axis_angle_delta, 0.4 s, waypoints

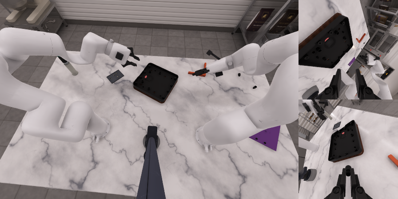R 425 -273 162, 0 80 -61, 71 -43 -57, 10. L 453 142 198, 0 -85 -52, 51 -45 73, 32. Camera -98 5 787, 44 4 -90, 8 -100 0

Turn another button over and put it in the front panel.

right position: 0.1 15.5 2.3; rotation: 1.00 -0.01 -0.02 24.5; gripper: 0.0
left position: -2.2 -4.0 -0.1; rotation: -0.95 -0.30 -0.09 27.2
